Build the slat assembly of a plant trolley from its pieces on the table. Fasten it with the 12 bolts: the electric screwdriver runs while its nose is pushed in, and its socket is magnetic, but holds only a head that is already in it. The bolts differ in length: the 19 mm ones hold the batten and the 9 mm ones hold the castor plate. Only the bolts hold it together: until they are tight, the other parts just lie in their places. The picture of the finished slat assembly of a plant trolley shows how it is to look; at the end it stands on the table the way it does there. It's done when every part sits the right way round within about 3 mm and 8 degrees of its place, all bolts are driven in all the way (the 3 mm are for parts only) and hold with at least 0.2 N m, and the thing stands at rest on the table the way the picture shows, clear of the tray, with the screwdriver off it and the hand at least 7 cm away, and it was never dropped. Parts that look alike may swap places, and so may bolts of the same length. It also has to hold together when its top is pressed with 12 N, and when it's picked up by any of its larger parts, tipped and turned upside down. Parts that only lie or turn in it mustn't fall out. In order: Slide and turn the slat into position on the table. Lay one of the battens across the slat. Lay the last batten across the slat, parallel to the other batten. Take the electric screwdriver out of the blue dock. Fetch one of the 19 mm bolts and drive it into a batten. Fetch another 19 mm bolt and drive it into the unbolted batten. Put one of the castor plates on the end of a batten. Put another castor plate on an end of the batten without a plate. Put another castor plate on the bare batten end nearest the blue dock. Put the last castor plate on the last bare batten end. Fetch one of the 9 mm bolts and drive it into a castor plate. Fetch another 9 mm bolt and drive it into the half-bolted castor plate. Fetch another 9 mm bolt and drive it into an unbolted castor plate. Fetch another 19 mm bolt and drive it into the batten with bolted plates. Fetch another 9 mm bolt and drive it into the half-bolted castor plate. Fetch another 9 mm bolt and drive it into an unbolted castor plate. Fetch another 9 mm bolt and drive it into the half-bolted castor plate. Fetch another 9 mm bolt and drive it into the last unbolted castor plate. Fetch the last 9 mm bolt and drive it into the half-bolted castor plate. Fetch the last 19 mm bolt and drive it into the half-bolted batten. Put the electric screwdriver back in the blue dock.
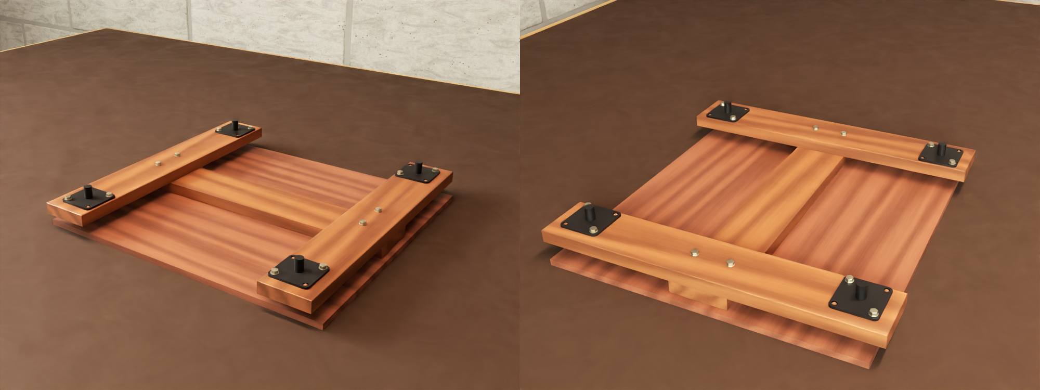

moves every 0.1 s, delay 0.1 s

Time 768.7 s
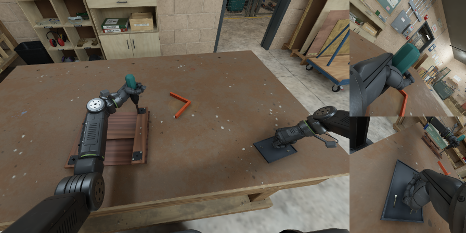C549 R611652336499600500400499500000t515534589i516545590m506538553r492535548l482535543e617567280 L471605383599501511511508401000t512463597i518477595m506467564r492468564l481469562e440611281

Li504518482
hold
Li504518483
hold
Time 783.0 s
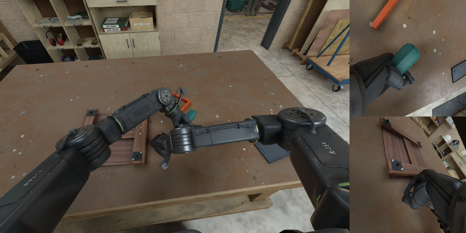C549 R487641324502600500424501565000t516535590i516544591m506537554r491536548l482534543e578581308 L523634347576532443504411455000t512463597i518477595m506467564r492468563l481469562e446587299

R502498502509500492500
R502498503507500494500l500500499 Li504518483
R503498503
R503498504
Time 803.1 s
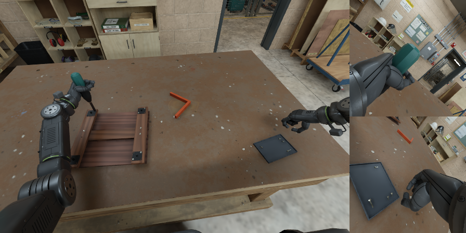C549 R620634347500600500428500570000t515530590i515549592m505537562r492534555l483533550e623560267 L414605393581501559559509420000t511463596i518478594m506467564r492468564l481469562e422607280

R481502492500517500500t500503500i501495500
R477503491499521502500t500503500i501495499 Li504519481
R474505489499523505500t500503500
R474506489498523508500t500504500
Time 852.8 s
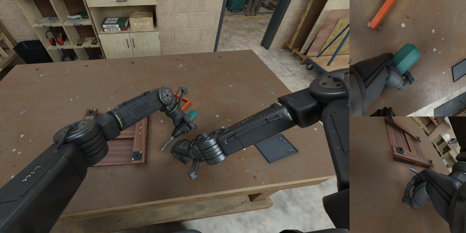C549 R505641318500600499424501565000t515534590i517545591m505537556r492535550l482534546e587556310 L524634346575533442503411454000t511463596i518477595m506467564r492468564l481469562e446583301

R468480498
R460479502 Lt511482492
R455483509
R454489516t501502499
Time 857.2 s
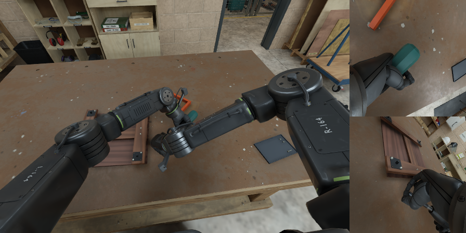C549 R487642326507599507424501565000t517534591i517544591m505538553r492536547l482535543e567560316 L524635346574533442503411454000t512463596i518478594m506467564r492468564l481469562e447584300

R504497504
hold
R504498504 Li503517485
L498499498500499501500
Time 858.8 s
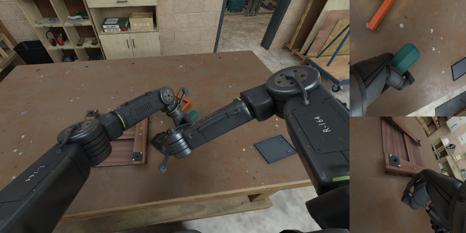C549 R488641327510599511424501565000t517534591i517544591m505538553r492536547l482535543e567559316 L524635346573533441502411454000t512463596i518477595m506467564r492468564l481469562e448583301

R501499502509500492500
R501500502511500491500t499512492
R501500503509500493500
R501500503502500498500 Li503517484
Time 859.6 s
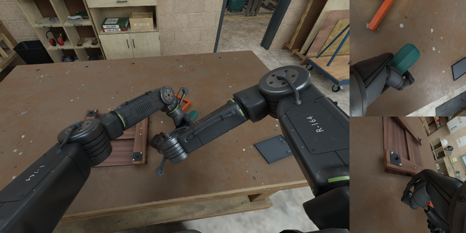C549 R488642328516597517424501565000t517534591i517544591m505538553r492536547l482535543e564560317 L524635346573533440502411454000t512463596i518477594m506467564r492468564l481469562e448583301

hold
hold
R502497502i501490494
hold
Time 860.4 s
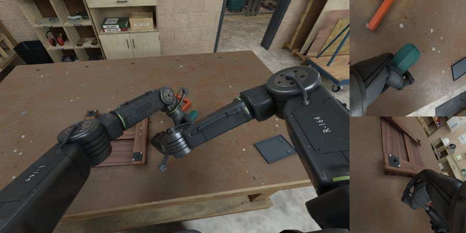C549 R488641327511599510424501564000t517534591i517544591m505538553r492536547l482535543e567560316 L524635346573533440502411454000t512463596i518478594m506467564r492468564l481469562e448583301

Li503517485
hold
hold
Li504519481
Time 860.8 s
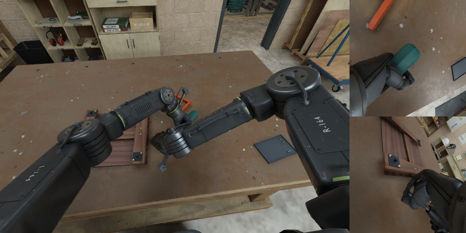C549 R488641327511599510424501564000t517534591i517544591m505538553r492536547l482535543e567560316 L524635346573533440502411454000t511463596i518477595m506467564r492468564l481469562e448583301

hold
Li504519482
Li504517484
hold
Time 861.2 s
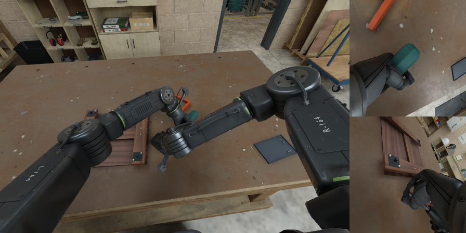C549 R488641327511599510424501564000t517534591i517544591m505538553r492536547l482535543e567560316 L524635346573533440502411454000t512463596i518478594m506467564r492468564l481469562e448583301

Li504518483
hold
R502499502
R501500501e498498501
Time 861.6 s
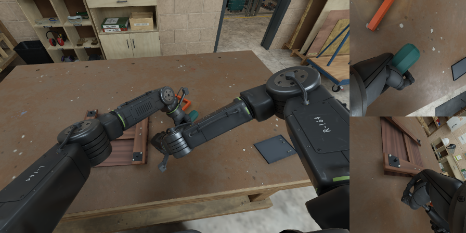C549 R488641327511599510424501564000t517534591i517544591m505538553r492536547l482535543e567560316 L524635346573533440502411454000t512463596i518477595m506467564r492468564l481469562e448583301

R499500499 Le496503499
R497501497t498512492
R496500497
R496501495
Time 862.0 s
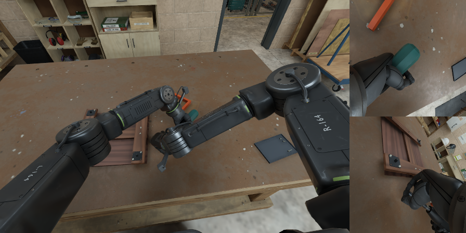C549 R487640327511599511424501565000t517534591i517544591m505538553r492536547l482535543e566558317 L524634346573533441502411454000t512463596i518477595m506467564r492468564l481469562e447583301

R496501495 Li503517484
R496500496
R496500497
R498499499
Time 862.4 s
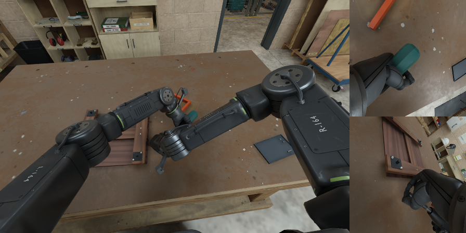C549 R486642326511599511424501565000t515534591i516545592m505538553r492536547l482535543e564559317 L524635346574533441503411454000t512463596i518477594m506467564r492468564l481469562e447584300

R501500500i502489492
R502499501t502511493
R503499502 Li504517484
R504498503
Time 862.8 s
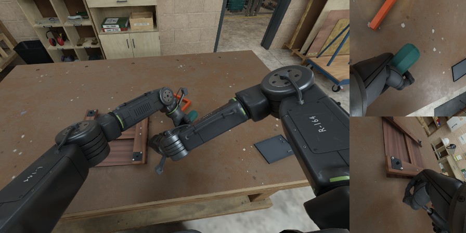C549 R486642326511599510424501565000t514535590i516545592m505538553r492536547l482535543e564559317 L524635346574533442503411454000t512463596i518477594m506467564r492468564l481469562e447584300

R505498503
R505498504
R505498504
R505498505
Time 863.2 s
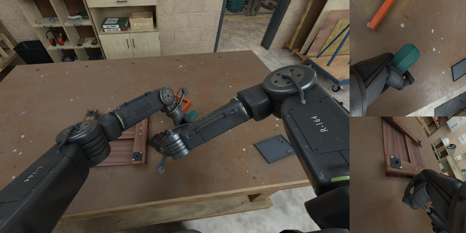C549 R487641327510599510424501564000t515535590i516545592m505538553r492536547l482535543e565559317 L524635346574533441503411454000t512463596i518477594m506467564r492468564l481469562e447584300

hold
R504497504
R503496504
R503498504
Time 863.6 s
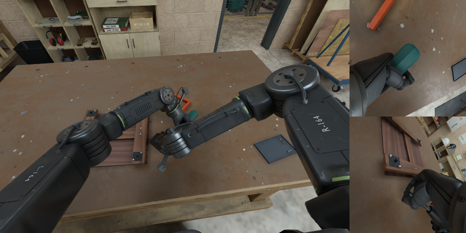C549 R488641327511599510424501565000t516534590i516545592m505538553r492536547l482535543e566559317 L524634347573533441503411454000t512463596i518478594m506467564r492468564l481469562e448583301

Li503517485
hold
hold
Li504519482
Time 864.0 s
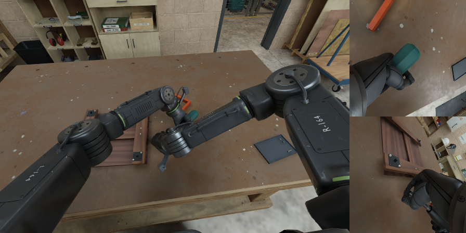C549 R488641328511599510424501564000t516534590i516545592m505538553r492536547l482535543e566559317 L524634347573533440502411454000t511463596i518477595m506467564r492468564l481469562e448583301

Li504519481
Rt499511493
Li504518482
Li504517484
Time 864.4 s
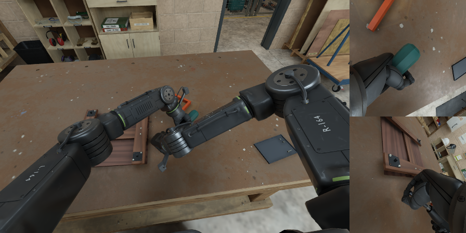C549 R488641328511599510423501564000t516534590i516545592m505538553r492536547l482535543e566559317 L524634347573533440502411454000t512463596i518478594m506467564r492468564l481469562e448583301

R502498502503501498500 Li503517485
R502498502506501495500
R502498502510500492500 Li504518483
R501498502512500491500 Li504519481
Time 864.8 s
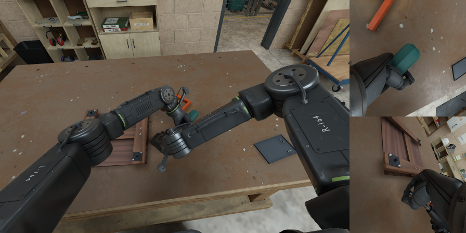C549 R488641328512598512424501565000t516534590i516545592m505538553r492536547l482535543e565559317 L524634347573533440502411454000t511463596i518476596m506467564r492468564l481469562e448583301

hold
R501497503502501499500 Li504518482
R502497503495501504500 Li503517484
R503497504490501508500t498511493
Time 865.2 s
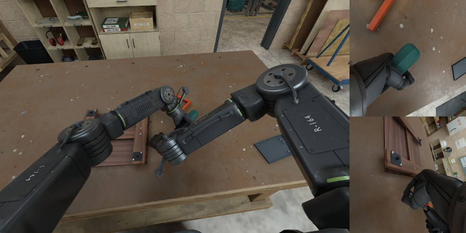C549 R488641328519596521423501564000t516534590i516545591m505538553r492536547l482535543e561559317 L524634347573533440502411454000t512463596i518478594m506467565r492468564l481469562e449583301

R502497503490501508500t501512492i502491495 L499501498
Rt500511494
Ri501494498
hold
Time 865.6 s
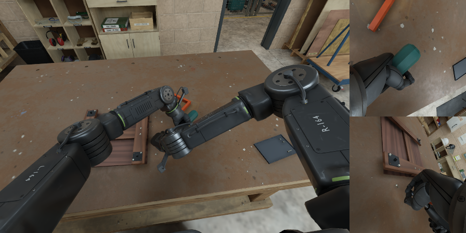C549 R488641328512599512424502565000t511536588i517538588m505538553r492536547l482535543e566559317 L523635347572533439502412453000t511463596i518477594m506467565r492468564l481469562e448583301

Rt504507498i500498499 Lm500499495
Rt503498503i499505504m500499503r500499503l501499502
R500499499i499506504m500499506r500498505l501499504 L499498498500500501500i504517484
Rm500499507r500498506l501499505
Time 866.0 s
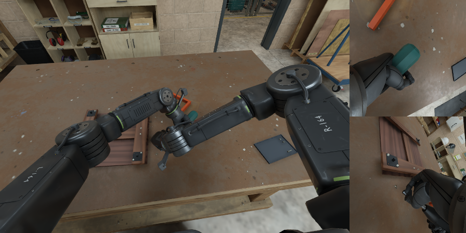C549 R488640329511599511424501565000t512540588i517537588m505538553r492536547l482535543e567558316 L524635346574532441502412453000t511463596i518478594m506467565r492468564l481469563e447584300

Rt503497502m500500506r500499505l500499504 L499498498
Rl500499503
Rm500500502r500500502
hold
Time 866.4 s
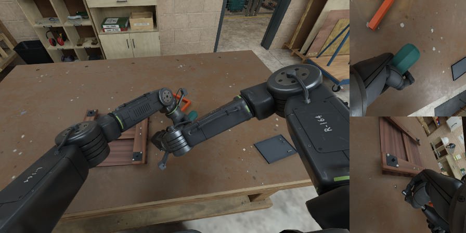C549 R488640329511599511424502565000t512540589i517539589m505537561r492534554l482533549e567558316 L524635346574532441501412453000t512463596i518477594m506467565r492468564l481469563e446584300

Rm500500501r500500501l500500501
R498501497
R496502494
R495503491497500503500t503496502i499505502
R495503491493500507500t503493502i499508502 Li503517485
R496501492490500509500t503489502i498512502
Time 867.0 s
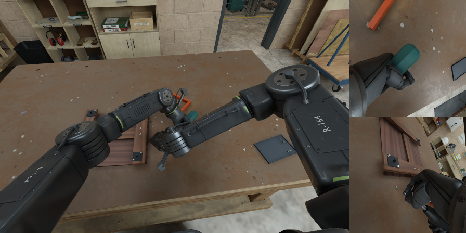C549 R487640327511599510424502565000t512539588i517539589m505537562r492534555l482533550e566559317 L524635346574532441501412453000t512463596i518478594m506467565r492468564l481469563e447584300

R496500493491500509500t503488503i498512503 Lt511481492
R496494491493500506500 Li504519481
R496487488t503489504
R508485482 Li504519482
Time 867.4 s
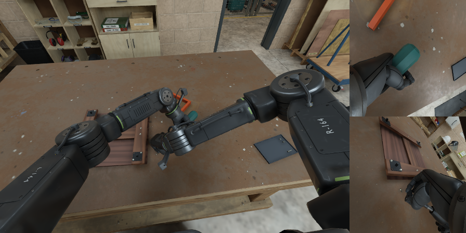C549 R486641325502600501424501565000t511539586i517539587m505537562r492534555l482533550e569561316 L524635346574532441501411454000t511463597i518477595m506467565r492468564l481469563e447584300

R527489478e528493493 Li504517484
R544500479
R553512483 Li504518483
R549518489e544507481
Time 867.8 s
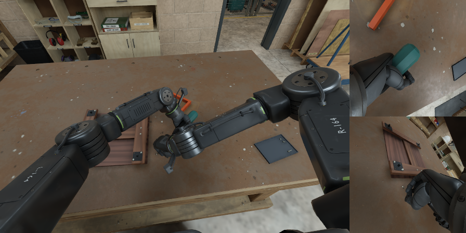C549 R492637319501600500424501565000t511539586i517539587m505537562r492534555l482533550e577559314 L524634346574532441502411454000t511463597i518477595m506467565r492468564l481469563e447584300

R539518494
R525513497
hold
hold
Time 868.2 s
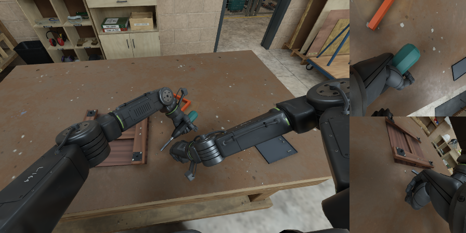C549 R505643317500600499424501565000t511539586i517539587m505537562r492534555l482533550e588562308 L523635346574532441502411454000t511463597i518477595m506467565r492468564l481469563e447584300

R501501499
R500500499
Li504517484
hold
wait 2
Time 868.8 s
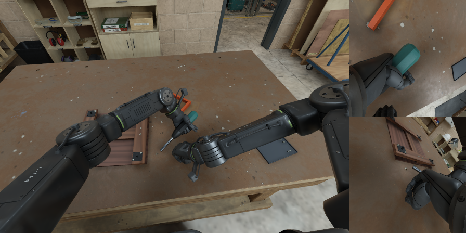C549 R506644317501600499424501565000t511539586i517539587m505537562r492534555l482533550e590562308 L523635346574532441502411454000t511463597i518476596m506467565r492468564l481469563e447584300

Li503517484
hold
hold
Lt511481491
hold
hold
hold
Lt511481492
hold
hold
hold
hold
Li503517485
Lt511480491
hold
Lt511481491i504519482
hold
hold
Lt511481492
hold
Li504518483
hold
hold
hold
Lt511481491
hold
hold
hold
Lt511481492i504517484
hold
hold
hold
hold
hold
hold
Li503517485
Lt511480491
hold
Lt511481491i504519482
hold
hold
Lt511481492
hold
Li504518483
hold
hold
hold
Lt511481491
hold
hold
hold
Lt511481492i504517484
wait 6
Li503517485
Lt511480491
L496496498502501501500
L489492496504501503500t511481491i504519482
L479486494507503505500
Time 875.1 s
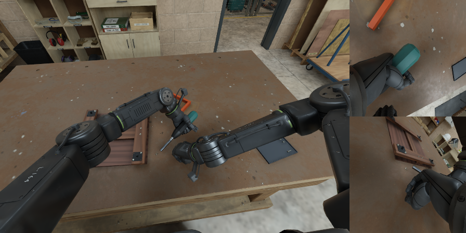C549 R506644317501600499424501565000t511539586i517539587m505537562r492534555l482533550e589562308 L523635346574533441502412453000t511463597i518476596m506467565r492468564l481469563e446584300

L467479492510505508500
L457473490513506510500t511481492
L449469488515507512500
L444468487516508513500i504518483
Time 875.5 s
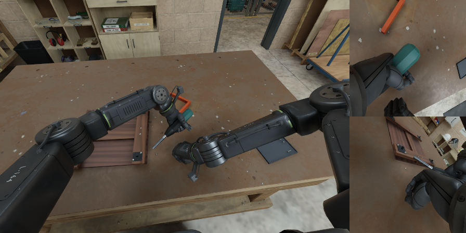C549 R506644317501600499424501565000t511539586i517539587m505537562r492534555l482533550e590562307 L515630345569543442505417445000t511463596i518477595m506467565r492468564l481469563e435581300

L440470485517509514500e443471489
L438473485517509514500
L436475485518509515500e447467482
L435478486517509515500t511481491e450463479
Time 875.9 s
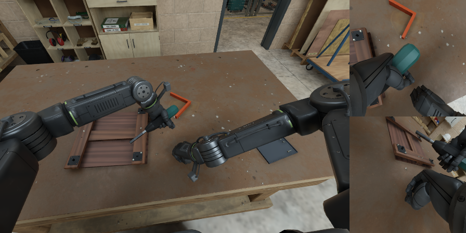C549 R506644317501600499424501565000t511539586i517539587m505537562r492534555l482533550e590562308 L497622341557562446511429430000t511463597i518477595m506467565r492468564l481469563e416573298

L435482486517509515500
L435486487517509515500
L435489488518509515500e458480468
L435491489518509515500
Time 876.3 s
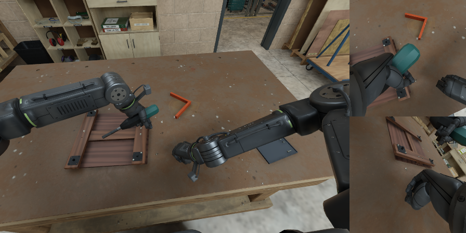C549 R506644317501600499424501565000t511539586i517539587m505537562r492534555l482533550e590562308 L476617338542579456513446417000t511463596i518477595m506467565r492468564l481469563e401563290

L434492490518509515500t511481492i503517484
L434495490517509514500
L433499490517509514500
L434503490517508514500
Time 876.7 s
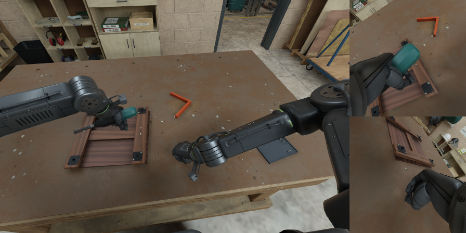C549 R507643317501600499424501565000t511539586i517539587m505537562r492534555l482533550e590562308 L455615336527592470511466407000t511463597i518477594m506467565r492468564l481469563e388559278

L434507490517508514500i504517484
L437509491516508514500
L442509491515507513500
L451508492513506511500
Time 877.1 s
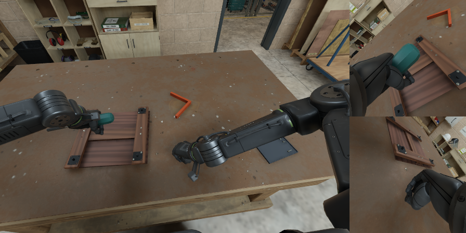C549 R507643317501600499424501565000t511539586i517539587m505537562r492534555l482533550e590562308 L434617334511598486506485401000t511463597i518477594m506467565r492468564l481469563e378559263

L462506494510504509500
L475504496507503506500t511481491
L486501498
Li503517485
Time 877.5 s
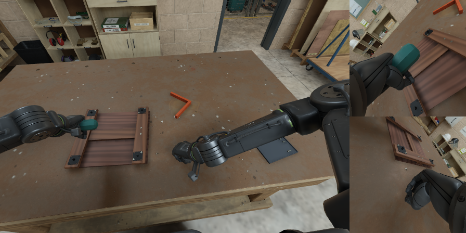C549 R507643317501600499424501565000t511539586i517539587m505537562r492534555l482533550e590562308 L420620333501600498501498400000t511463597i518477594m506467565r492468564l481469563e374559252

hold
hold
L501498498i504519482
hold
hold
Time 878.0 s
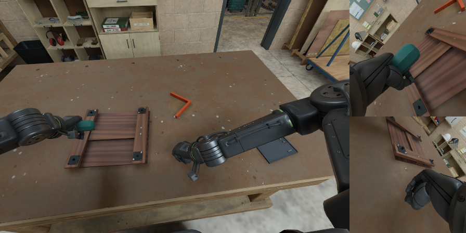C549 R507643317501600499424501565000t511539586i517539587m505537562r492534555l482533550e590562308 L418620333500600499501499400000t511463596i518476595m506467565r492468564l481469563e373559250

L501498499
hold
Rt503496504i498506505
R496500501500497500500i498505505 Lt511481492i504518483
R490500503500494500500t503499502i499503503m500500499r500500499l500500499
R480501507501489501500t504503500i500499501m500500497r500500497l501500498
R470501510501484501500t504503501e468489516
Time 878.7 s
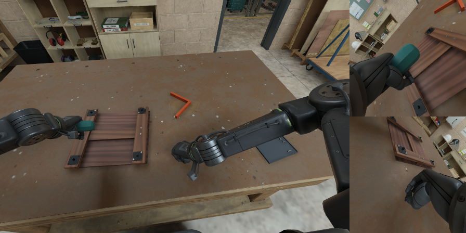C549 R505643318501600499423501563000t511539587i517539588m505537562r492534555l482533550e589561309 L418620333500600499501499400000t511463597i518477595m506467565r492468564l481469563e373559250

R463503512501480501500t504502501m500500497l501500498 Le501498502
R458504514500477501500t503499502i499502502m500500498r500501498
R458507514500477501500t503497502i499503502m500499500r500501500l500501500
R459509514500478501500m500500502r500500502l499500501
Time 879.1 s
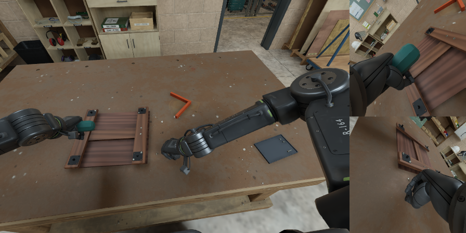C549 R495645321501600500412501547000t511540589i517539590m505537559r492534552l483533547e578558314 L418621333500600499501499400000t511463597i518477595m506467565r492468564l481469563e373560250

R466510511501482501500m500500503l499500502
R473509509501486501500r500499502l500500502 Li503517484
R484511505501491501500m500500502r500500502
R493512503
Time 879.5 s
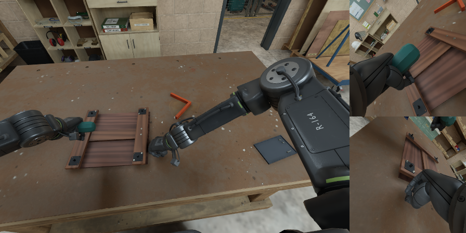C549 R483649325500600499404500527000t511539589i517539590m505537561r492534554l482533549e562555318 L419622333500600499501499400000t511463597i518477594m506467565r492468564l481469563e374560250

R499510504
R503506506
R504502509
R504499510
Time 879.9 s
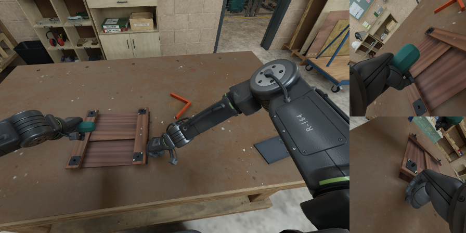C549 R481653327500600500403500523000t511539589i517539590m505536562r492534555l482533550e558557318 L419622333500600499501499400000t511463597i518477594m506467565r492468564l481469563e374560250

R503499511
R503499511
R503497510
R503493508 Lt511480491
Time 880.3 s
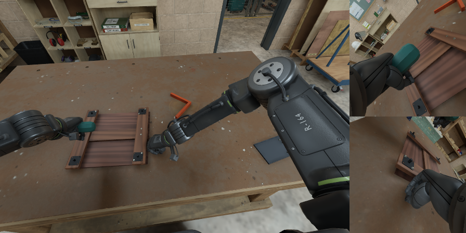C549 R482653331500600500403500523000t511539589i517539590m505536562r492534555l482533550e557555318 L419622333500600499501499400000t511463597i518477594m506467565r492468564l481469563e374560250

R503490505500499500500
R502488503500496500500
R502490502500493500500 Li503517485
R501491504500489501500
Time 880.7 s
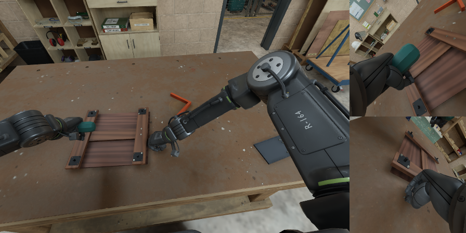C549 R483651333500600500402500522000t511539589i517539590m505536562r492534555l482533550e555551318 L419622333500600499501499400000t511463597i518477594m506467565r492468564l481469563e374560250

R502493504500487500500e485488499
R503494505500483500500 Lt511481491i504519482
R504496505500480499500
R505496505500478499500t503495502i499505502e494503500
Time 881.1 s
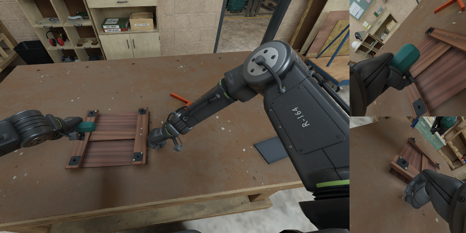C549 R483648335498600500400498509000t511539589i517539590m505536562r492534555l482533550e551547318 L419622333500600499501499400000t511463597i518476596m506467565r492468564l481469563e374560250

R505496505500479499500t503491502i498509502
R504497504500483499500t503489502i498512502e499508500
R503498503500487500500t503489502 Li504518483e500498503
Lt511481492
